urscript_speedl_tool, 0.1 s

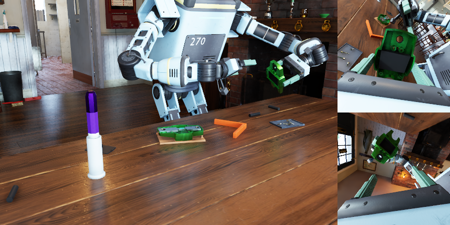R 312 181 1307, 82 0 58, -50 49 71, 96. L 475 226 1361, -88 43 -20, -40 -45 80, 99. Base. Camera 405, 0 28 96, 100 0 0

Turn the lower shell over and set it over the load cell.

speedl(in_tool([0.001, 0.003, 0.034, 0.02, -0.02, -1.09]), a=5) # right
rq_move(31) # right
speedl(in_tool([0.089, 0.119, 0.124, 0.21, 1.14, -0.20]), a=5) # left
rq_move(50) # left
set_base([0.000, 0.000, 0.00])
